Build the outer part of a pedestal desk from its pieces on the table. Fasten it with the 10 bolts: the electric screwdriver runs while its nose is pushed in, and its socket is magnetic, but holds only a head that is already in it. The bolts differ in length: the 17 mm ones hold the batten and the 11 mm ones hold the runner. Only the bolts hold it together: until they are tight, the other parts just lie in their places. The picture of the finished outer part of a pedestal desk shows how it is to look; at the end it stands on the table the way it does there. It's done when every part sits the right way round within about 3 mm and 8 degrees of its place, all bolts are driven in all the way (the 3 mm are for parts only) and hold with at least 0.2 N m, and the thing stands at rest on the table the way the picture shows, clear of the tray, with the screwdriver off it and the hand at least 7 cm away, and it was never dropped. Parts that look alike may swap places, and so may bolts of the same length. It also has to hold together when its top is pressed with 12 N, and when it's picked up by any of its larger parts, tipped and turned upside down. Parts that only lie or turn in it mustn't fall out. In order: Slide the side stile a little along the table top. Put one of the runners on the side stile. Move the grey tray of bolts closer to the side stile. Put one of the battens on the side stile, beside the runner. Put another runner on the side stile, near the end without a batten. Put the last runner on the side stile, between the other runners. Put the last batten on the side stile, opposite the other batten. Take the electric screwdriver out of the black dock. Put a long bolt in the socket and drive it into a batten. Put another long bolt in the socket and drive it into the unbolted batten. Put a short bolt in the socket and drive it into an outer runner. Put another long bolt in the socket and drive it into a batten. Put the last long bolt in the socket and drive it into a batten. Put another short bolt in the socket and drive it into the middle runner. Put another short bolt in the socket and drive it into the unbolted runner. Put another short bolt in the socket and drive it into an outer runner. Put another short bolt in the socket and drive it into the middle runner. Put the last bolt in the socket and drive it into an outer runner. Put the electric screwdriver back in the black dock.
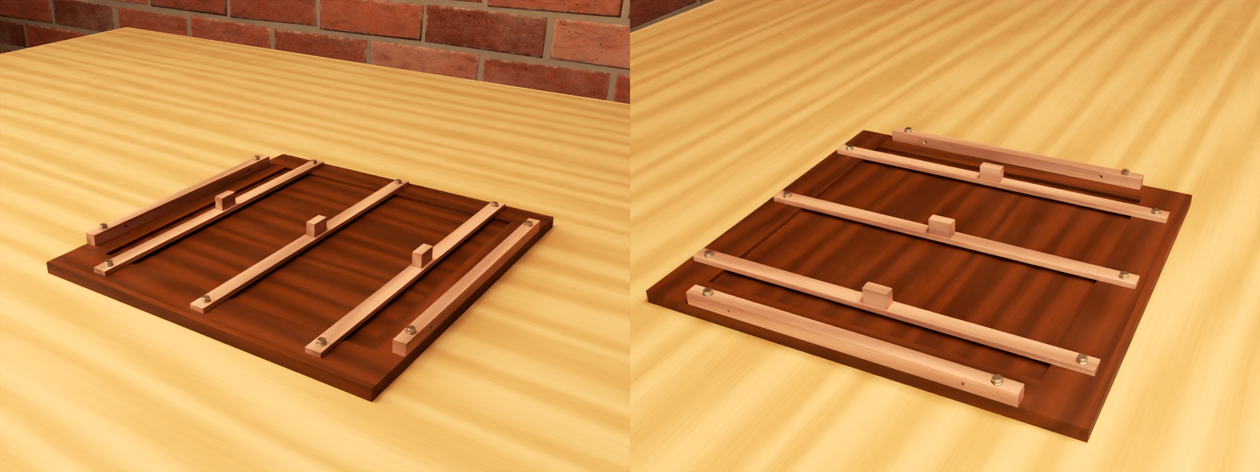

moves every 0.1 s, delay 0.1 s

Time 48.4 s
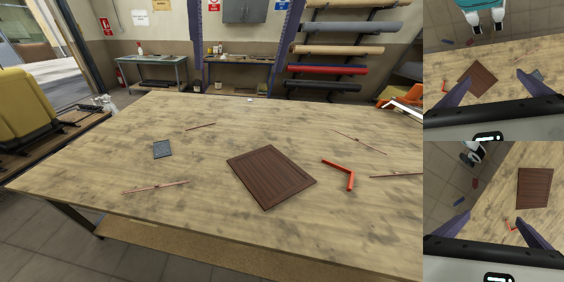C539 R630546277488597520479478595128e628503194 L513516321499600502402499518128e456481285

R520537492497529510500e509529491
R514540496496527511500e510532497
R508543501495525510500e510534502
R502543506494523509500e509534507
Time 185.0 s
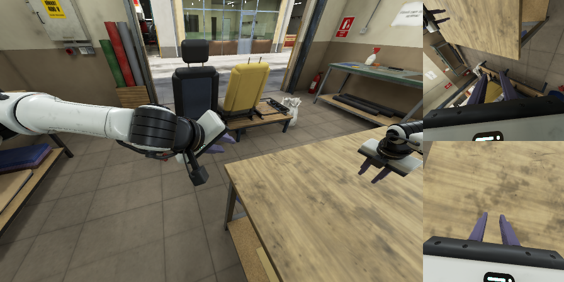C539 R662615338538592513540496408034e622544257 L514572337548563561429569485034e406527301

R504500495 L504500499 B500500573
R505500493501501500500 L505500499500501500500 B500500570
R506499492 L506500499500502500500 B500500566
R508499491500502500500 L507500499500502500500 B500500561
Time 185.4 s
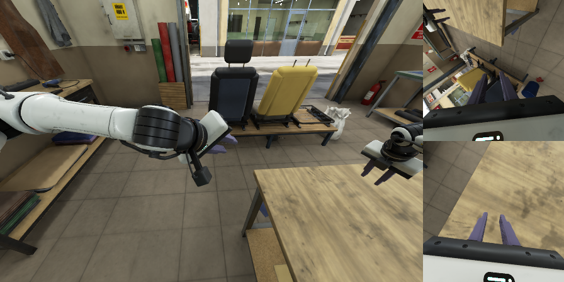C539 R664615336538591513539497408034e625543252 L516573336549563560429569485034e410527304

R509500489 L509499499500502500500 B500500556
R509501487500502500500 L509500499500502500500 B500500550
R510500486500502500500 L510500498500502500500 B500500545
R511500485500503500500 L511500498500502500500 B500500539
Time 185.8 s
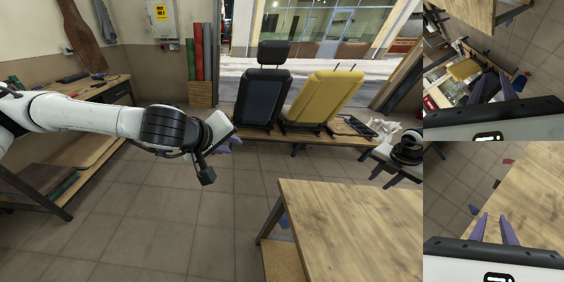C539 R668615331539591511536496407034e627543249 L520573336551563559429569488034e411527305

R511500484500503500500 L511500498500503500500 B500500532
R511500483500503501500 L512500497500503501500 B500500524
R512500481500503501500 L513500497500503500500e510495503 B500500517
R512501481500503500500 L514499497500503500500 B500500511
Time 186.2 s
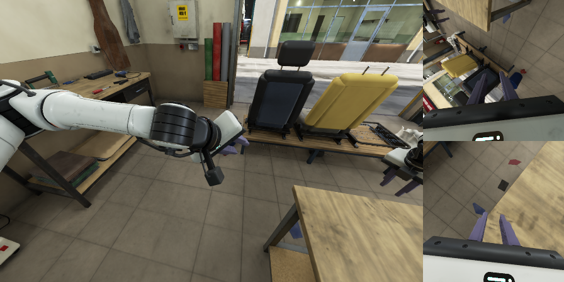C539 R673615324539592510532497405034e630543245 L526572335553563557428569491034e414527305

R512500481500503500500 L513499497500503500500
R511500483500503500500 L512500497500503500500 B496500500
R509500486 L509501497500502500500 B490500499
R504500491 L505500497 B484500500
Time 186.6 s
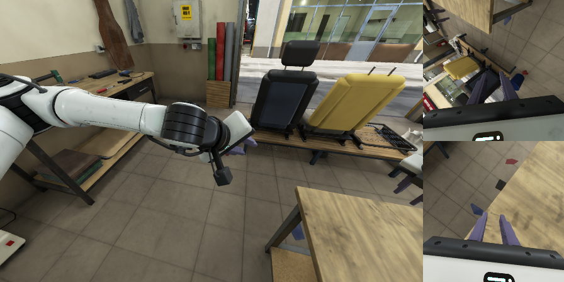C539 R677615316539592508528496404034e632542239 L531573334555563554428569493034e417526306

R501499496 B478500501
B471500501
R501499499500501500500 L500499499500501500500 B465500500
B460500500
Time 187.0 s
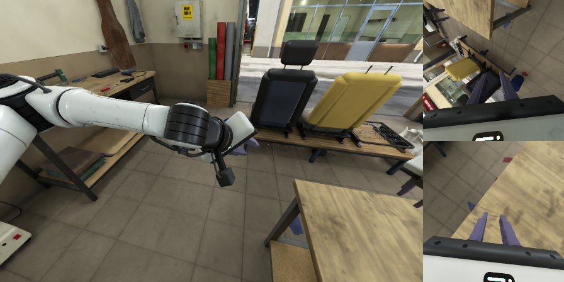C539 R678616314539592508527496404034e633542237 L532573333556563554428569494034e419526306

B455500500
R499500500 B450500500
B446500500
B442500500
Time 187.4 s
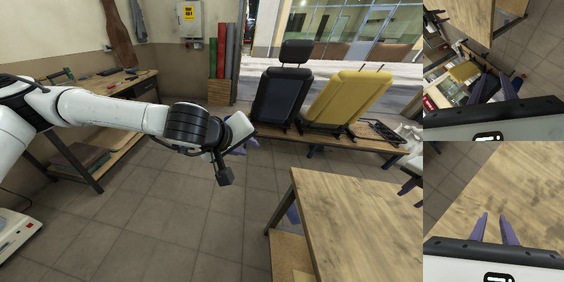C539 R678615314539592507527496404034e633542241 L532573333556563553428569495034e419526309

L500500500 B439500500
B436500500
B433500500
B431500500
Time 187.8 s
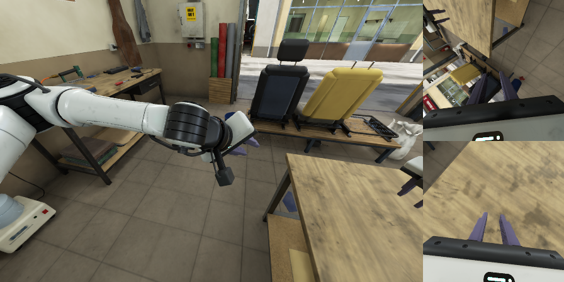C539 R678615314539592507527496404034e634542241 L532573333556563553428569495034e419526310

B430500500
B429500500
B429500500
B430500500
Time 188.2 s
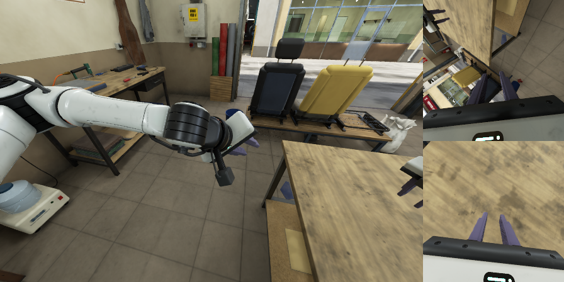C539 R678615314539592508527496404034e634542242 L532573333556563553428569495034e419526310

B431500500
B432500501
B434500501
B437500500
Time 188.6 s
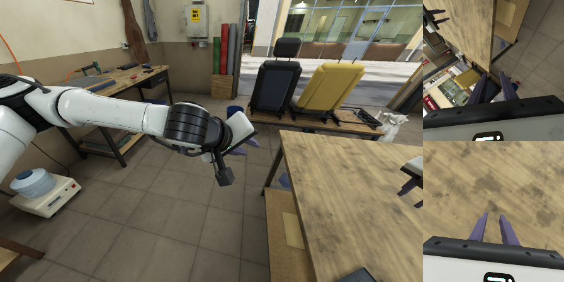C539 R678615314539592508527497404034e634542241 L532573333556563553428569495034e419526310

B440500500
B444500500
B448500500
B453500500
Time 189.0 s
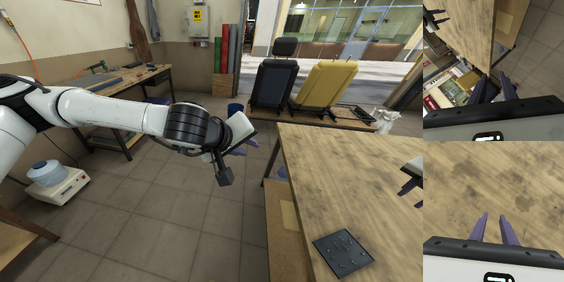C539 R679615314540592508527497404034e634542241 L532572333556563554428569495034e419526309

B458500500
B463500500
B468500500
B474500500
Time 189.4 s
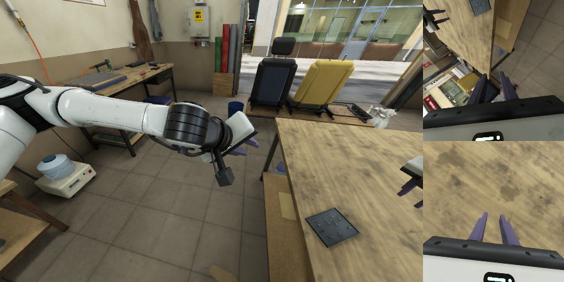C539 R679615314540592508527497404034e633542240 L532572333556563554428569495034e419526308

B481500500
B487500500
B493500500
hold
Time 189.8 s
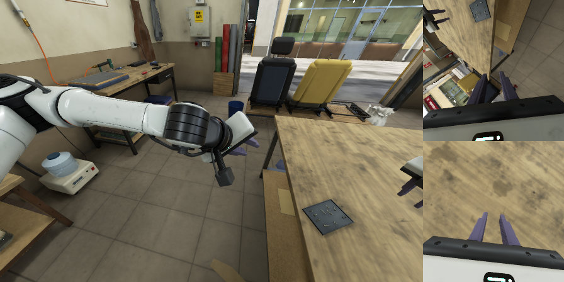C539 R679615314539592508527497404034e633542238 L532572333556563554428569495034e419526307

hold
B499500500
B497500500
B495500500
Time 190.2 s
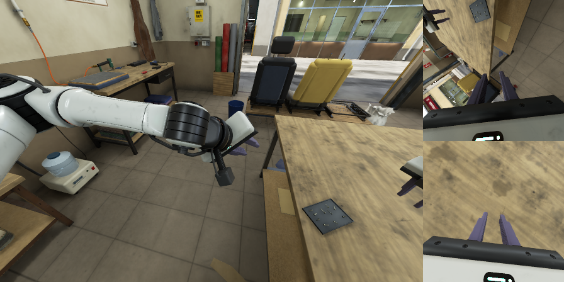C539 R678615314539592507527496404034e633542238 L532573333556563553428569495034e419526306

B495500500
B494500500
B494500500
B493500500
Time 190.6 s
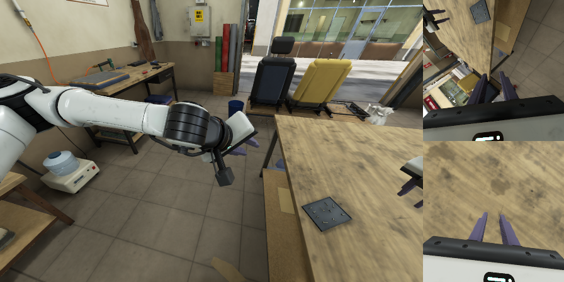C539 R678615314539592507527496404034e633542238 L532573333556563553428569495034e418526306

B492500500
B492500500
B491500500
B491500500
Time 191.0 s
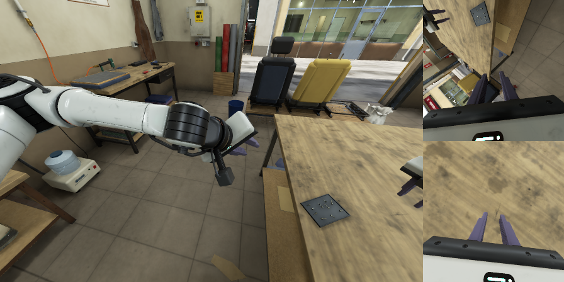C539 R678615314539592508527496404034e633542238 L532573333556563553428569495034e419526306

B490500500
B490500500
B490500500
B490500500
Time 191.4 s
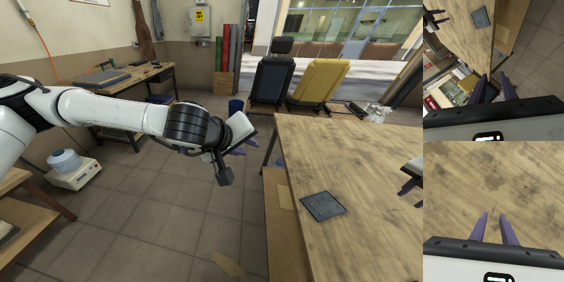C539 R678615314539592508527496404034e633542238 L532573333556563553428569495034e419526307

B489500500
B489500500
B490500500
B490500500
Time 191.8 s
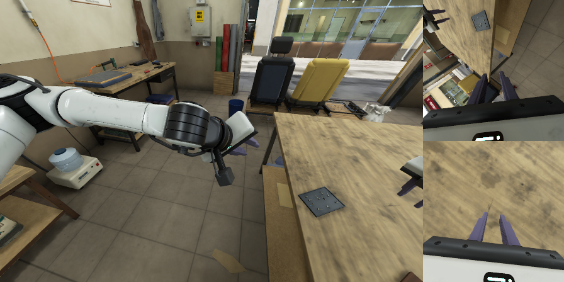C539 R679615314539592508527496404034e633542238 L532572333556563553428569495034e419526307

B490500500
B491500500
B491500500
B491500500
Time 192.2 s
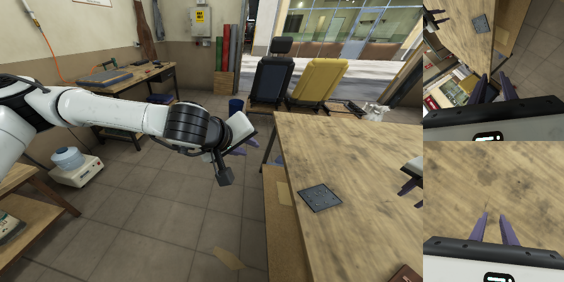C539 R679615314539592508527497404034e633542238 L532572333556563553428569495034e419526307

B492500500
B493500500
B494500500
B494500500
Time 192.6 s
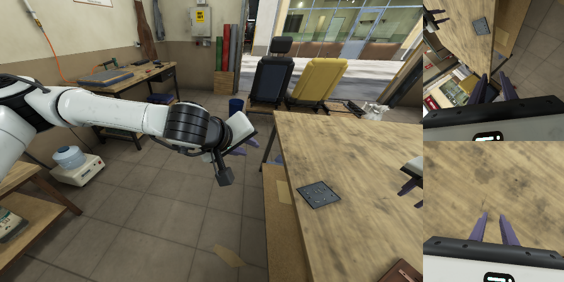C539 R678615314539592508527496404034e633542238 L532573333556563553428569495034e419526307

B495500500
B496500500
B497500500
B497500500
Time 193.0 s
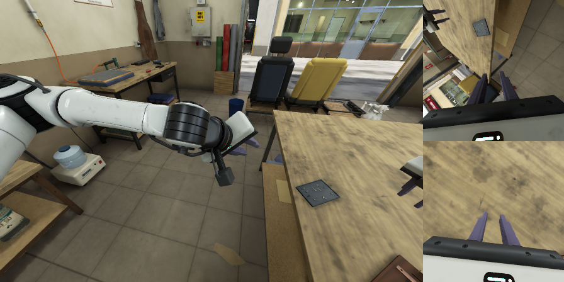C539 R678615314539592508527496404034e633542238 L532573333556563553428569495034e419526307

hold
hold
hold
hold
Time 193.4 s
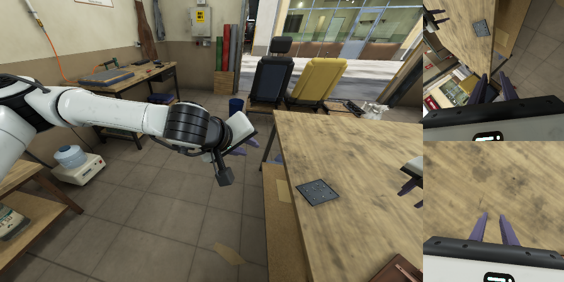C539 R678615314539592508527496404034e633542238 L532573333556563553428569495034e419526306

hold
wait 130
B500500497
R504500493500501500500 L505500499500501500500 B500500486
R512500480500503500500 L514500496500503500500 B500500470
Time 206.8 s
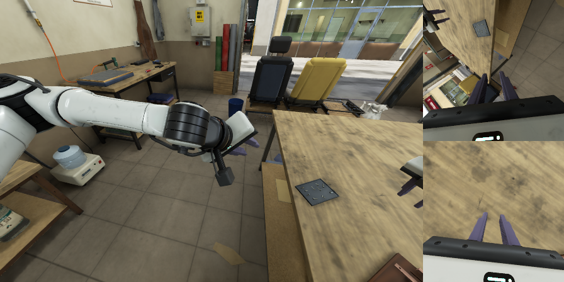C539 R679615314540592507527496404034e633542238 L532573333556563553428569495034e418526306

R518501467500505500500 L521500493500505500500 B500500459
R516501470500505500500 L520500493500505500500 B500500460
R505500489500502500500 L507499497500502500500 B500500474
R491499516500497500500 L489500504500498500500 B498500492
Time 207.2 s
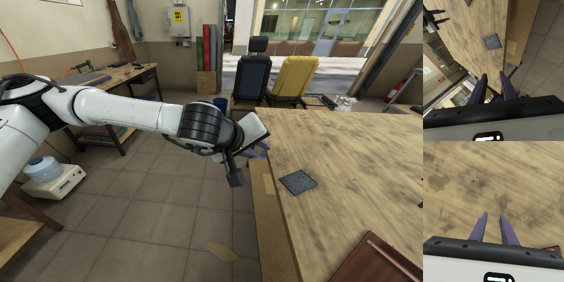C539 R685616303540591505520496402034e635542231 L540573331559563550427569499034e422526307

R482499533500495500500 L478500508500495500500 B490500501
R483499530500496500500 L480500506500495499500 B478500502
R491499514500498500500 L489498501 B467500500
R497499504500499500500 B457500500
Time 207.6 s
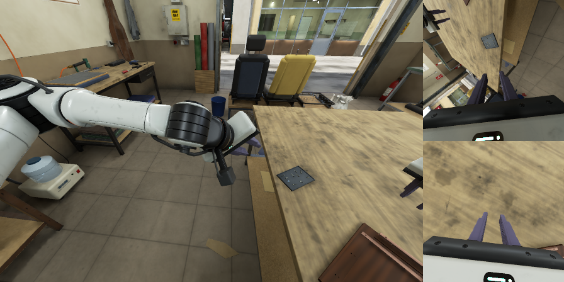C539 R679615313539592507526496403034e634542238 L533573333557563553428569495034e420526308

B448500500
B442500501
B438500501
R500499500 L499500500 B437500501
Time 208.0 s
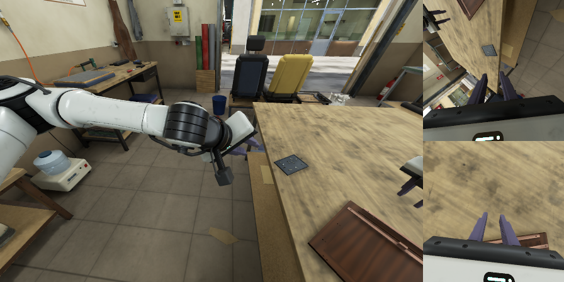C539 R678615314539592507526496404034e634543241 L532573333557563553428569495034e419526310

L500500500 B438500500
R500500500 L500500500 B441500500
B446500500
B453500501
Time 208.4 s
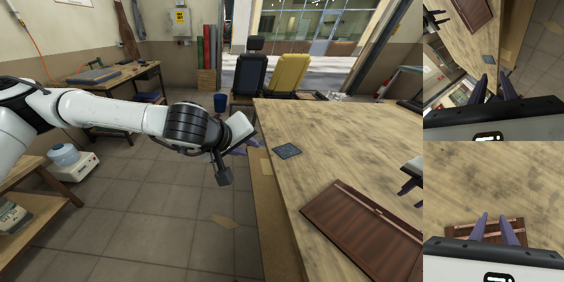C539 R679615314539592507526496404034e634543241 L532572333557563553428569495034e419527310

R500501502 B462500501
B472500500
R500501500 B484500500
B495500499
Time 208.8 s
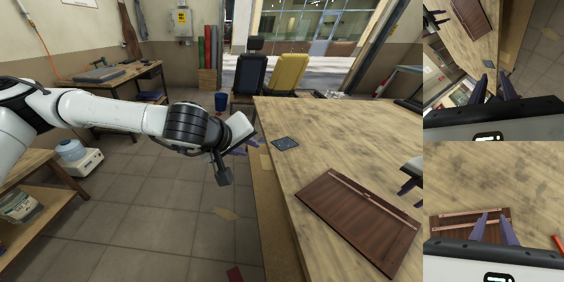C539 R679615315539592508526497404034e633543239 L532572333557563553428569495034e418527308

R503501497 L503501501 B500500491
R508501488500502500500 L509501499500502501500 B501500478
R515500474500504500500 L517500494500504501500 B500500465
R518500466500505500500 L522499492500505500500 B499500454
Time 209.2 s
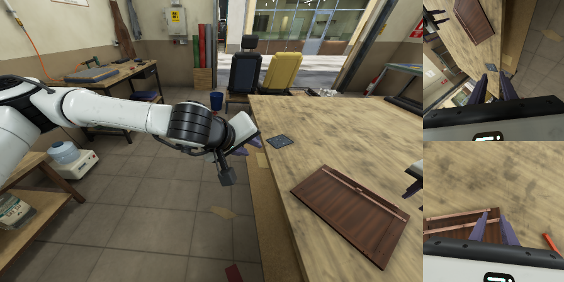C539 R681615310540591507524496403034e634542237 L535573332557563552427569496034e419526306

R516500467500505501500 L522500492500505500500 B499500444
R514500469500505501500 L519500493500505500500e515497503 B500500436
R513500473500504500500 L516500494500504500500 B500500430
R509501479500503500500 L512500495500503499500 B500500427
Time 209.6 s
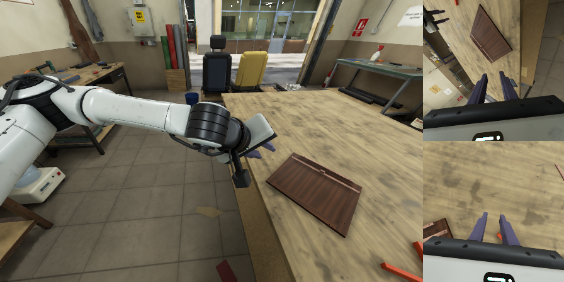C539 R688616296540592504517496402034e636542229 L544573330561564547427568502034e424526307

R506500486500502500500 L509500495500502499500 B500500427
R502500494500501500500 B500500429
R499500502 L499500501 B500500434
R496500509500499500500 L494500502500499500500 B500500441
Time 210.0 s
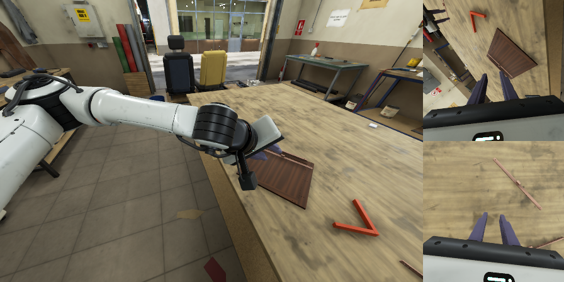C539 R690616291540592503515497401034e637542220 L547573328562563546428569503034e430526309

R493499516500497500500 L489500504500498500500 B500500451
R490499522500497500500 L486500506500496500500 B500500461
R486500529500496500500 L483500507500496500500 B500500473
R484500532499495500500 L480500507500495500500 B500500487
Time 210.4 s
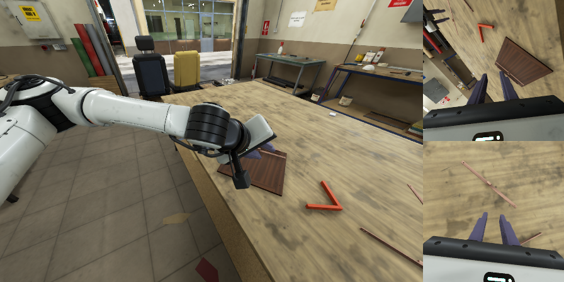C539 R687616299540592505518497402034e636542226 L542573330560563548427569500034e426527308

R482500534499495499500 L477500508500495500500
R484499531500495499500 L480500507500495500500
R489500520 L487500504
R496500508500499500500 L495500501
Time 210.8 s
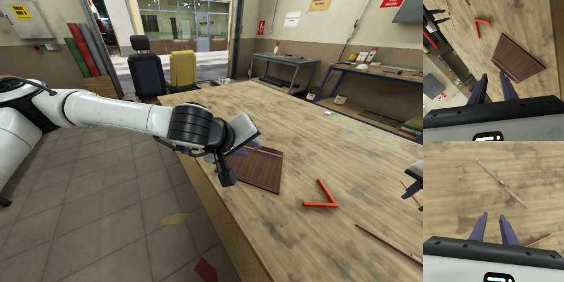C539 R680616312540592507526496403034e634543236 L533573333557563553428569495034e420527307

R499500502 L498500500500499500500
R499500501
R499500502 L499500500
hold
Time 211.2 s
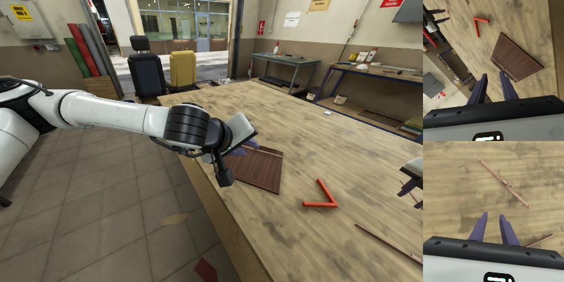C539 R679616314540592507526496404034e633543238 L532573333556563553428569494034e419527307

R500500500 L500500500
R500500500 L500500500
hold
R502500499500498500500
R508501495501493500500
R515501489503486500500
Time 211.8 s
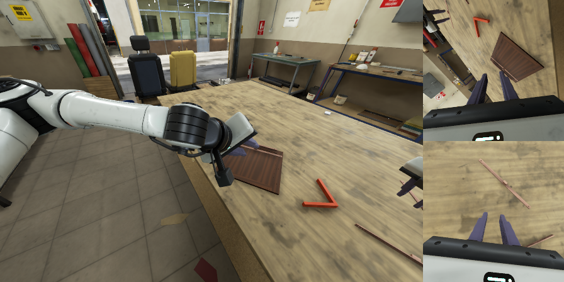C539 R679616314540592508527496404034e633543238 L532573333556563553428569494034e418527307

R523502483505479499500
R527502480506474497500
R527501478506472496500
R526500479507472495500
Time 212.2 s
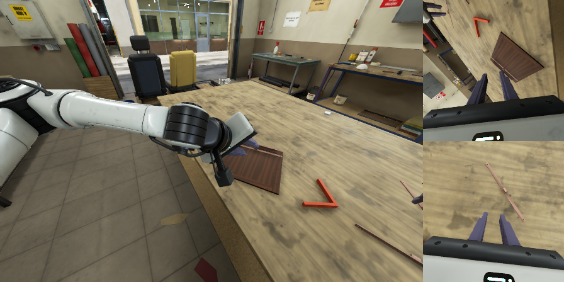C539 R688617307537590525555501416034e637543223 L532573333556563553428569494034e418527307

R526500480507474494500
R525501480507475493500
R523503482507477492500
R521504483507479492500
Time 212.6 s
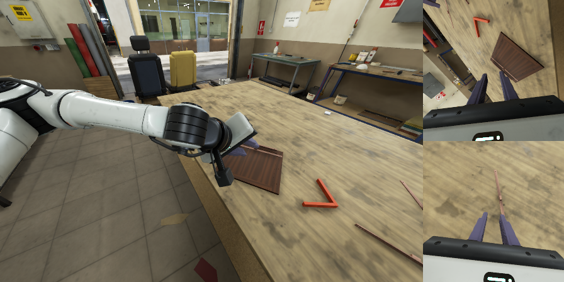C539 R700617297530583547583502445034e638543210 L532573333556563553428569494034e418527307

R515508489505485494500
R508515495
R502515499500498499500
hold
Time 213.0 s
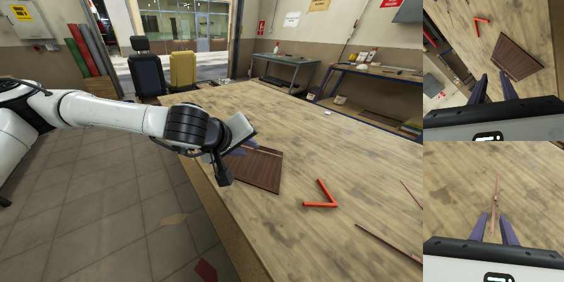C539 R707622292525577559593498463034e638546210 L532573333556563553428569494034e418527307

R499501500
hold
R500501500
hold
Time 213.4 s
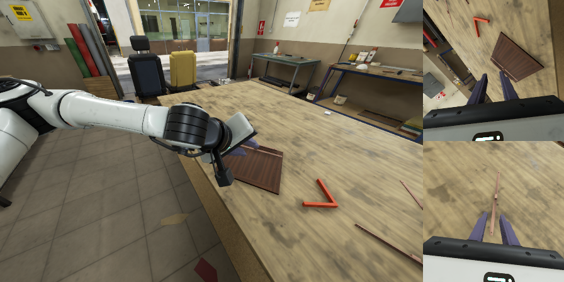C539 R707623292525577559593497464034e638546211 L532573333556563553428569494034e418527307

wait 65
R500501500500500500493
R501511500
R501524500
R501526500
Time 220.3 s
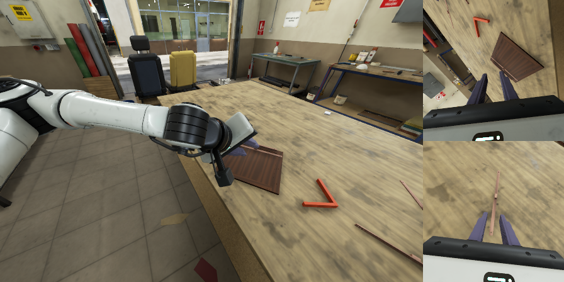C539 R707624292525577559593497464034e638548212 L532573333556563553428569494034e418527307

R501519499
R501514499
R501514500
R500510501
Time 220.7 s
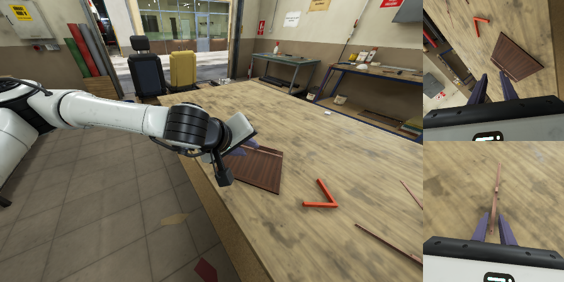C539 R708635291525577559593497464027e636553216 L532573333556563553428569494034e418527307

R500504500
hold
R500500499500500500473
R500500500
